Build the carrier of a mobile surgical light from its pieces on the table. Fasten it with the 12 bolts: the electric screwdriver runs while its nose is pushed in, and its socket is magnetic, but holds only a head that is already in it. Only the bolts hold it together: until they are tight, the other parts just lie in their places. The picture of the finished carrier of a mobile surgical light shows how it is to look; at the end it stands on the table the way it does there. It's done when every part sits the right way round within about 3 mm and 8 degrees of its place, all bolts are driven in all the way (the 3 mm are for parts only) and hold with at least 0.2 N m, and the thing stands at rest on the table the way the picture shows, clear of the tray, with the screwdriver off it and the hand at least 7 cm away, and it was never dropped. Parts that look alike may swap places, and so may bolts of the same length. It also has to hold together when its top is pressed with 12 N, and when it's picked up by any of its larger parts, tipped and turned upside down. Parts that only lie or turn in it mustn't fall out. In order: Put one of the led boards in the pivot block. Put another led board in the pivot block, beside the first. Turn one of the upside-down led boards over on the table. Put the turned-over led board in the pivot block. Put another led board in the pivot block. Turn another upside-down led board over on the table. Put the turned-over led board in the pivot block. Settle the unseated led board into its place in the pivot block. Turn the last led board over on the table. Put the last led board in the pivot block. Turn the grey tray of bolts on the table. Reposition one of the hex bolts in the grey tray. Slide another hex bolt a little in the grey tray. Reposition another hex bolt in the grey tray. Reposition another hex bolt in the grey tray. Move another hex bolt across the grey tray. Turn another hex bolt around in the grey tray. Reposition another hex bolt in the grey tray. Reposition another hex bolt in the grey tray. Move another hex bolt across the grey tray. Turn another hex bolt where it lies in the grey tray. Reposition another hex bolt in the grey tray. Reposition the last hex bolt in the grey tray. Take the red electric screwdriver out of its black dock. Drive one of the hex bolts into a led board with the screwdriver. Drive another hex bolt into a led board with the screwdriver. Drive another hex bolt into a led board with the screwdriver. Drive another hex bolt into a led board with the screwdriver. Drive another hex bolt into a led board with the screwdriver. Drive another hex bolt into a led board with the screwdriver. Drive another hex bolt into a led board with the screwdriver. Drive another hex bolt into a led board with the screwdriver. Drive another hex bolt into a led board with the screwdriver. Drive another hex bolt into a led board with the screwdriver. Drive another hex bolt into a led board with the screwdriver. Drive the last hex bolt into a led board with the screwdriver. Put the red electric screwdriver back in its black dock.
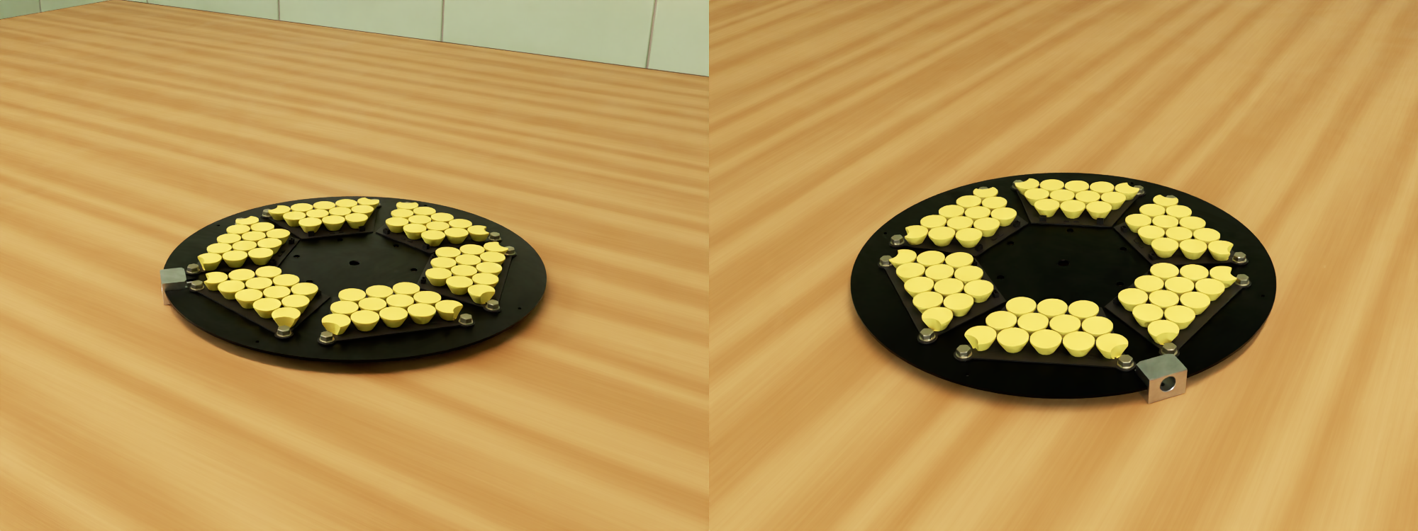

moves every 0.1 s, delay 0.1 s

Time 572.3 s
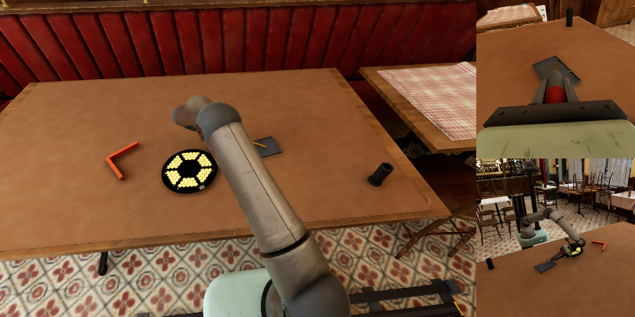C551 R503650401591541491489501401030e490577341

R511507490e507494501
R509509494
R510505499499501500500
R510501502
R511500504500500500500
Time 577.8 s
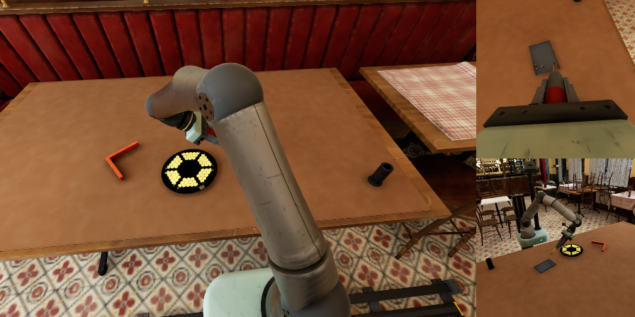C551 R482632381567573510513501401030e499544319

R467489477496495518500
R469489477497496518500
R469490478497496518500
R468491479496495517500
R469492480495495517500
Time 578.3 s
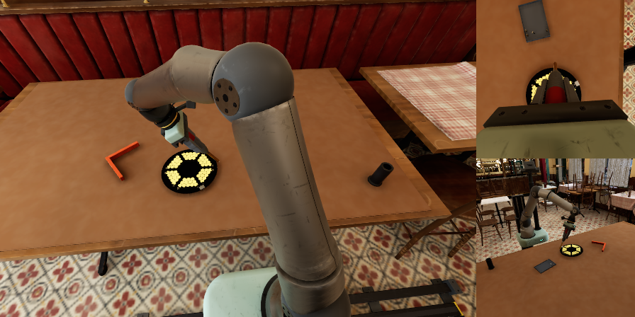C551 R464626368538592510522501402030e506536311

R469492480495495518500
R470494481495495518500
R470496481494495518500
R472501483494496516500
R475506485495496514500
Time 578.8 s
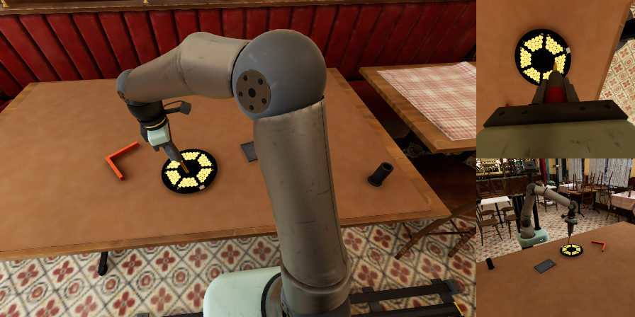C551 R447624358504600502531500405030e512532307

R483512491496497510500
R494517497
R499513500
hold
hold
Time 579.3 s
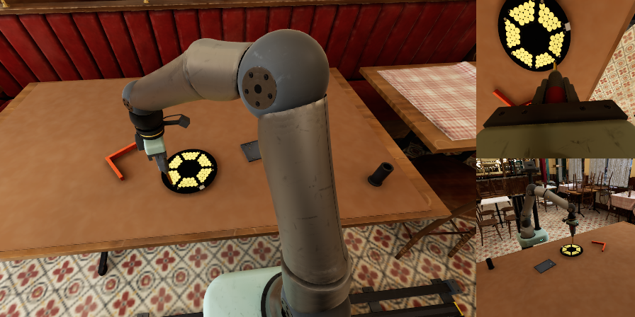C551 R441630354493600497534500406030e512533310

hold
R500500500
hold
R500502500
R500505500
R500506500
R501505500
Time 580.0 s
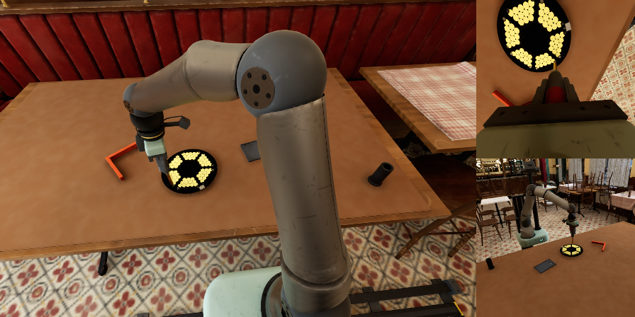C551 R441632354493600497534500406030e512534310

R501504500
R501504500
R501504500
hold
R501503500
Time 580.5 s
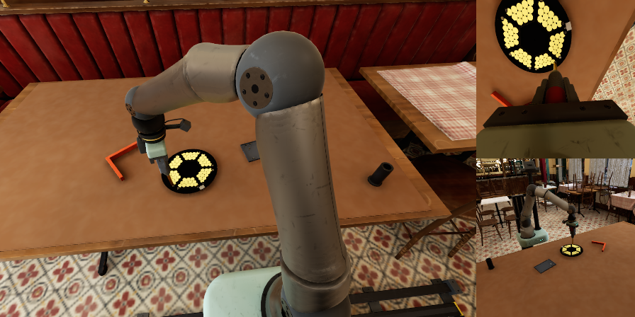C551 R441633354492600497534500406030e512534311

hold
hold
R501501500
R501498500
R501495500
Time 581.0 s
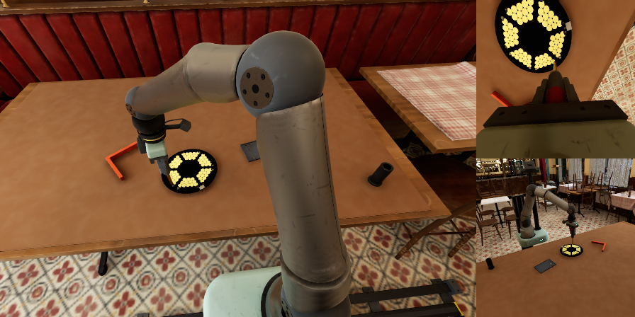C551 R441632354492600497534500406030e512534310

R500494500
R500494499
hold
hold
R500499500
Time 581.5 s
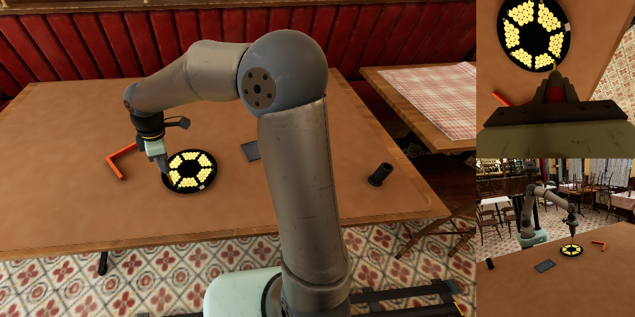C551 R442631354493600497534500406030e512533310

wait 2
R500501500
R500504500
R500505500
R500504500
R500503501
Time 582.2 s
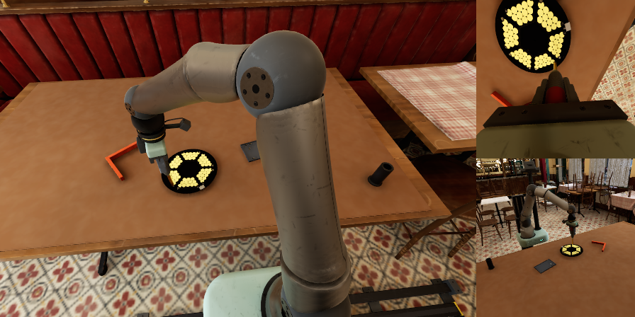C551 R442633354493600497534500406030e512534310

R500503501
hold
R500500500
hold
hold
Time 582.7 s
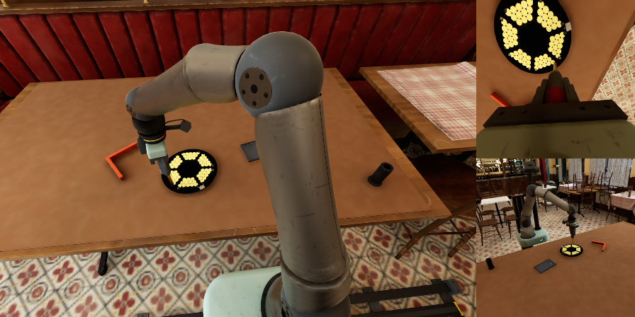C551 R441633354493600497534500406030e511534311

hold
hold
R500503500
R499507500
R499508501
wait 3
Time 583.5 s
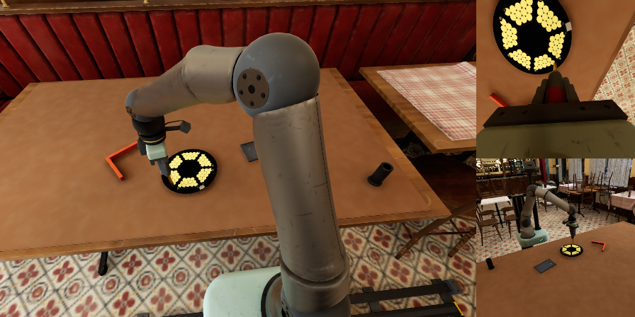C551 R441635354493600497534499406030e511535312

hold
R500504500
hold
hold
hold
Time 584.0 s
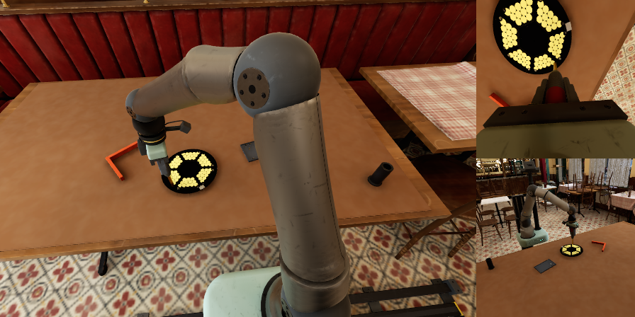C551 R441635354493600497534500406030e511534312

hold
R499502500
R499499500
R499499500
hold
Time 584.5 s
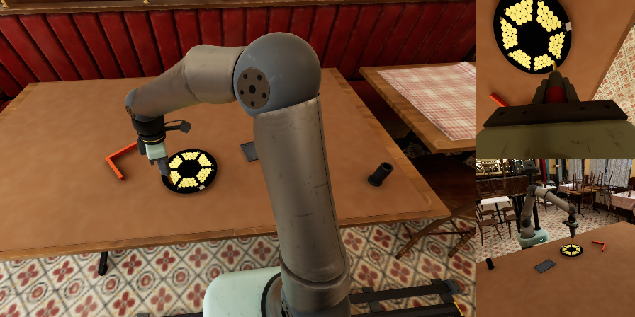C551 R441634354494600497534499406030e511534311

hold
hold
hold
hold
R500504501
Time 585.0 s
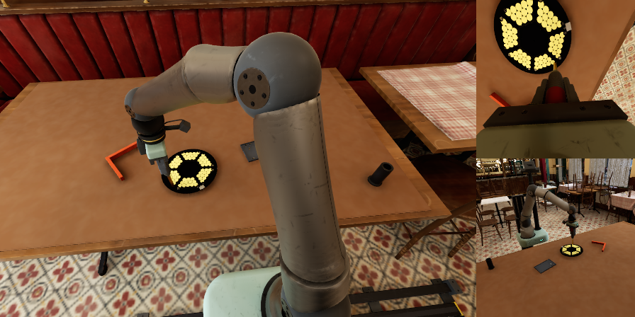C551 R441634354494600497534499406030e511534311

R500509502499500502500
R501513502498500502500
R501515503498500502500
R502518503498500502500
R502520503
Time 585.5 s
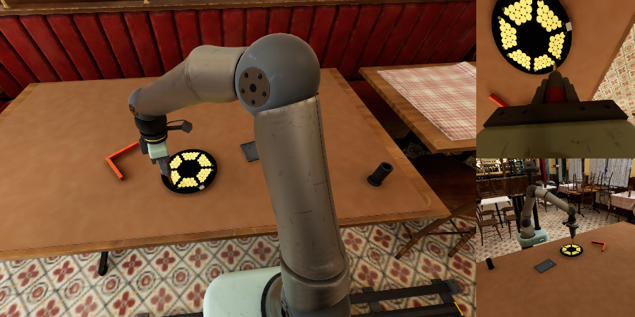C551 R441635355492599494535497406030e511536314

R501521502
hold
hold
hold
hold
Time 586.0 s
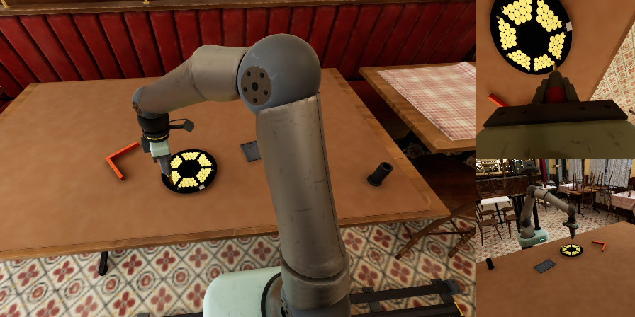C551 R442635356491599492535496406030e512536315

hold
hold
hold
hold
hold
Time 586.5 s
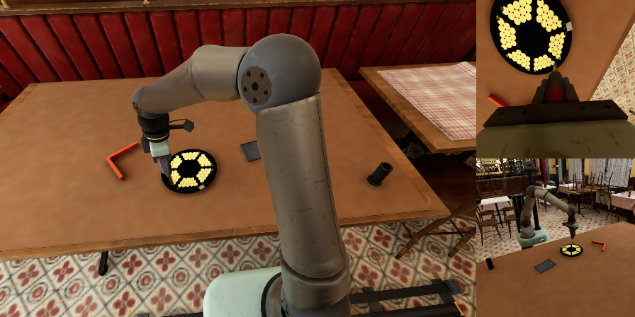C551 R442635356491599492535496406030e512536315

hold
hold
hold
hold
hold
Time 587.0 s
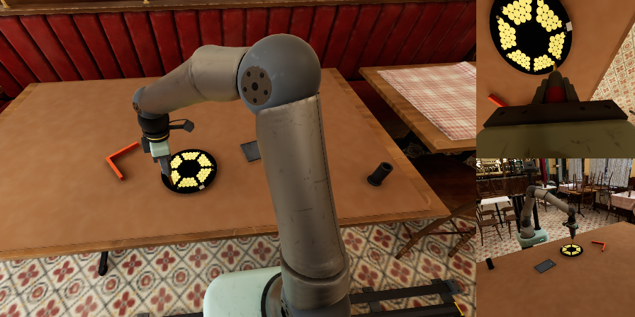C551 R442635356491599492535496406030e512536315

hold
R501520501501501500500
hold
hold
R500517501
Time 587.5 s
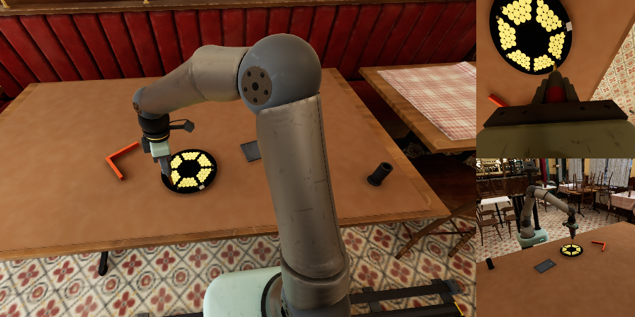C551 R442635356490599492535496406030e512536315

R501511501
R501506500
R500501500
R500498500
R500498500500500500500
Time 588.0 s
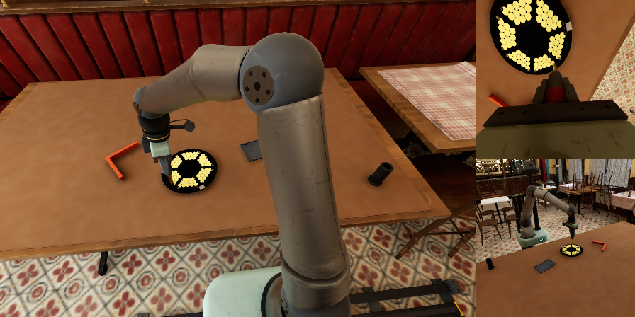C551 R442634355490599493534496406030e513535313

R501499499501500501500
R503499498502500503500
R506499497504500507500
R510499495505500510500
R512500494506501512500
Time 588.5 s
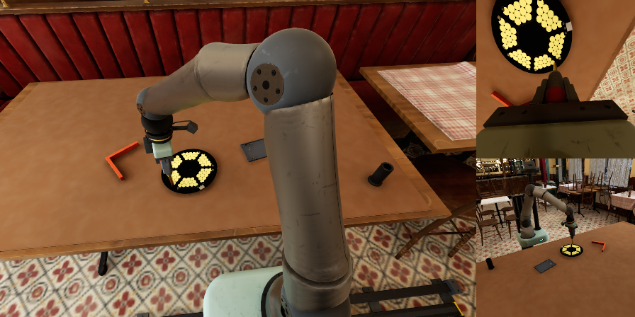C551 R444634354482598497534504406030e518531308

R513501494507501513500
R513501494507500513500
R512502494506500511500
R509503495505501509500e517495495
R506502497503501505500
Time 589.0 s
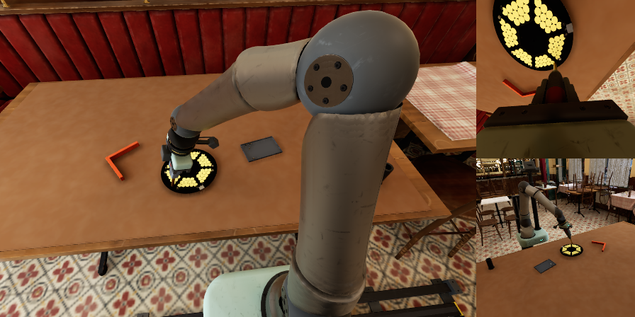C551 R450635351459591509530523408030e530526301

R504498499501500502500
R501493499
R500488499
R500487500
R500489500
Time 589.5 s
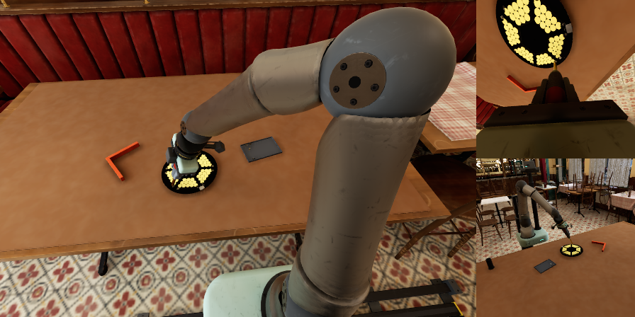C551 R452633350456589511529526408030e532525297

hold
hold
hold
hold
hold
R500498500
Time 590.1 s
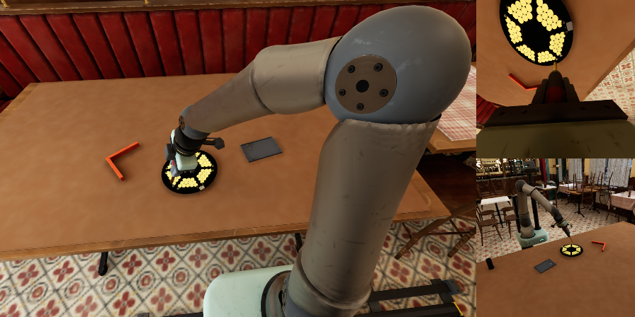C551 R452631350456589511529526408030e532525296

R501491501
R503486504501499497500
R507488509502498490500
R511493514503497485500
R514497516504496483500
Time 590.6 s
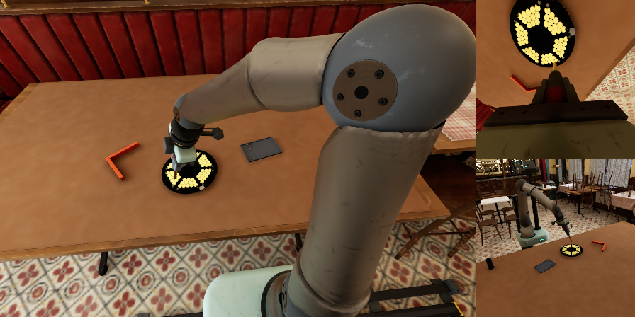C551 R455626354467594512535524410030e529524294

R515499515505496482500
R514500514506497482500
R513501513506497483500
R513502512506497483500
R514503512506496483500
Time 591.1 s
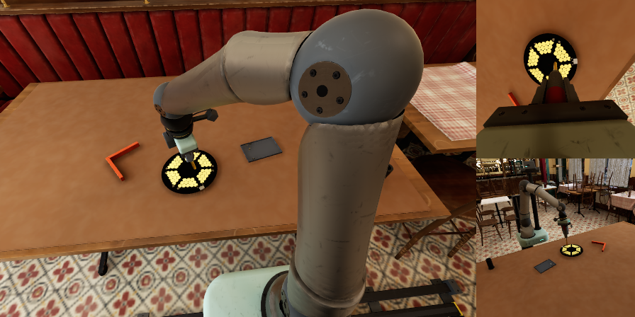C551 R462626362499598521548519415030e523526298

R515505512507496483500
R516506512507497483500
R516506511507497483500
R517507510508496483500
R517509510508496484500
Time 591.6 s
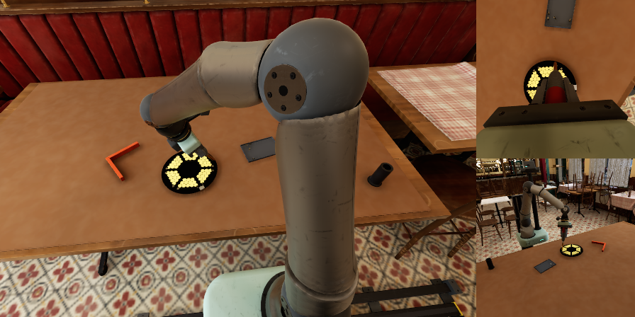C551 R471629368527589535559513421030e516529303

R518510510508497484500
R519511511509497484500
R519512510509496484500
R520513510509496485500
R522513510509496485500
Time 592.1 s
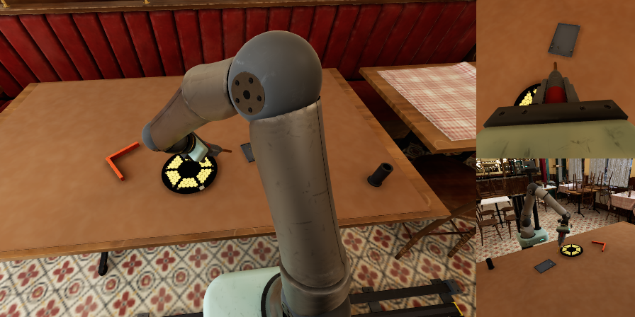C551 R482636375549571551568507427030e508534308

R523513510510497485500
R522515510510497486500
R522517511510496487500
R519519510510496488500
R512520505506498492500
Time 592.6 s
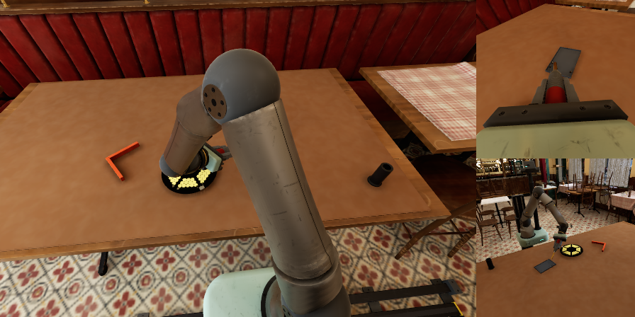C551 R493645381560545566574502432030e498542316

R505517501502500497500
R502510500
hold
hold
hold
hold
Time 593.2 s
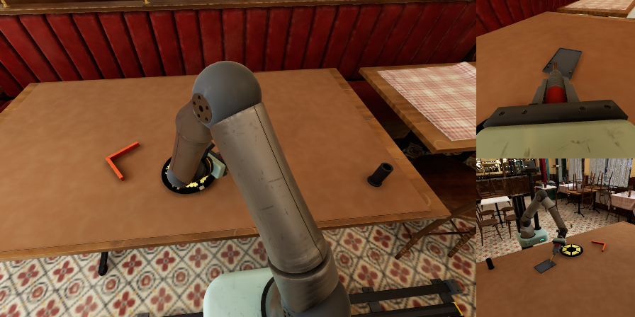C551 R495650381561542567574501432030e496546319

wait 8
R498500505
R497502513501500499500
R498506515
R499509512
R503507508
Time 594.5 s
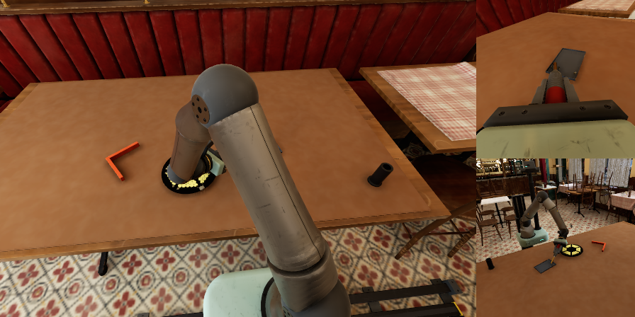C551 R494652386561541567574501432030e494550323

R508503506
R512500505
R513499505
R513499505
R513500504
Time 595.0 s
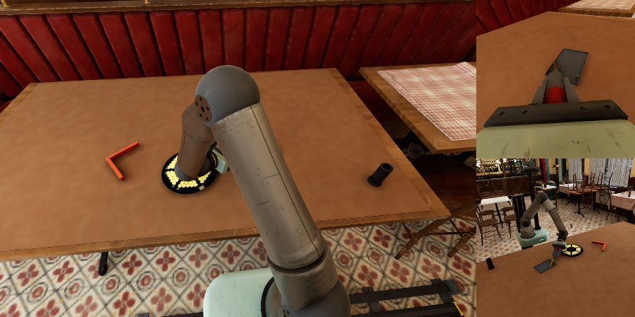C551 R499653390561541567574501432030e497550324

R513500504
R513499504
R513499505e510498503
R513500505
R513500505
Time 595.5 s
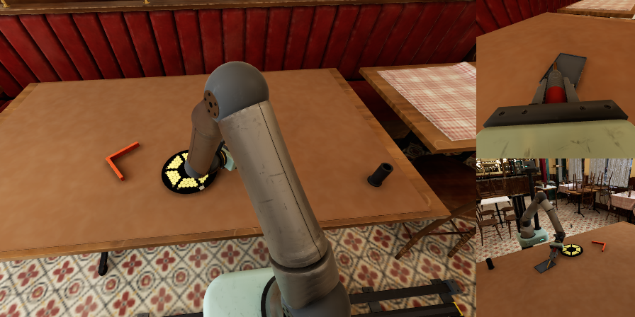C551 R507653392561541567574501432030e501549326

R512499505
R513499505500500500500
R512500505
R512500505
R512499504
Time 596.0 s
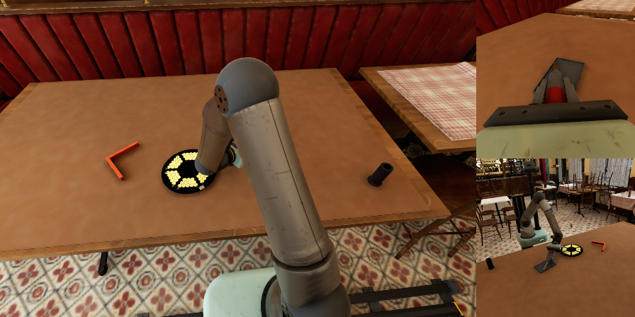C551 R513653395561541568574501433030e504548327

R506499504500503500500
R497500504500507500500
R491501506500508500500
R492502507500508500500
R495502505500506500500
